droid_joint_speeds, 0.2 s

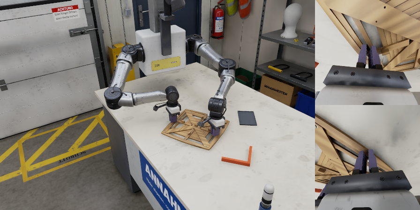R joints 67 33 -83 113 -111 91 -11, 437 -100 27, 0 1 -100, -100 0 0, 10. L joints 81 10 -96 55 87 -78 -44, 653 60 27, 0 0 -100, -100 0 0, 10. Torso joints 232. Base. Camera 1651 -568 896, -82 26 -51, 33 94 -6

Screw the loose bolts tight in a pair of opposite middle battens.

[0.20, -0.04, -0.21, -0.11, 0.14, -0.16, -2.10, 0.89, -0.01, -0.06, 0.01, -0.20, 0.03, -0.01, 1.96, 0.89, -0.004, 0.000, 0.000, 0.00]
